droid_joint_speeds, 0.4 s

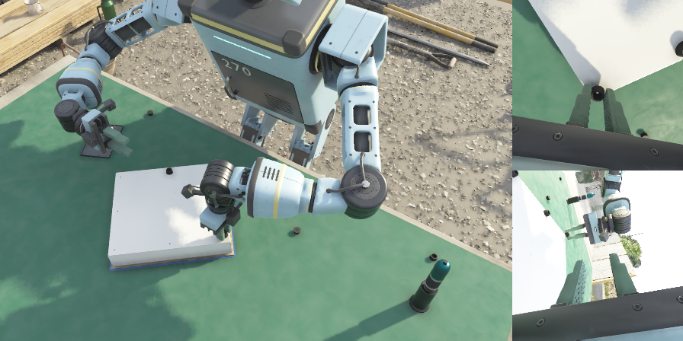R joints 51 57 -44 100 153 -59 -5, 442 -178 964, 0 100 0, 0 0 100, 33. L joints 90 35 -81 106 71 -91 -20, 456 142 845, 0 0 -100, -100 0 0, 18. Torso joints 436. Base. Camera 937 558 1819, -54 -36 -76, -55 83 0

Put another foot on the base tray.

[0.00, 0.00, 0.00, 0.00, 0.00, 0.00, 0.00, 0.70, -0.04, -0.01, -0.02, -0.04, -0.04, 0.04, -0.02, 0.71, 0.000, 0.000, 0.000, 0.000]
